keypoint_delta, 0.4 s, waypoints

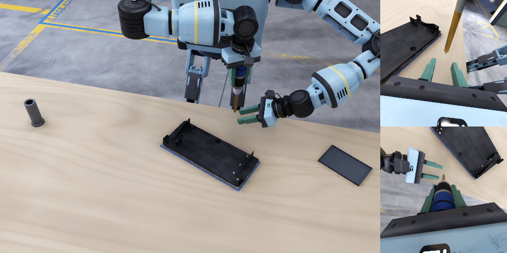R 160 737 912, 2 100 0, -94 2 -35, 36. L 190 899 909, -86 48 20, 22 0 97, 38. Base. Camera 959, 0 72 69, 100 -1 0

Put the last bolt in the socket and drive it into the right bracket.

R461500485467501487534499512 L532476512501501505499501496 B500500500
